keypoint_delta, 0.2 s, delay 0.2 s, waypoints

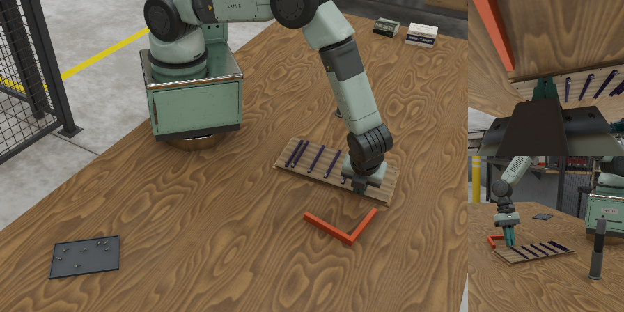R 330 775 797, 17 93 33, -89 0 45, 6. Camera 809, 1 65 76, 100 -1 0

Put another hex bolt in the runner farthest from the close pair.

R500504500495500503505500497
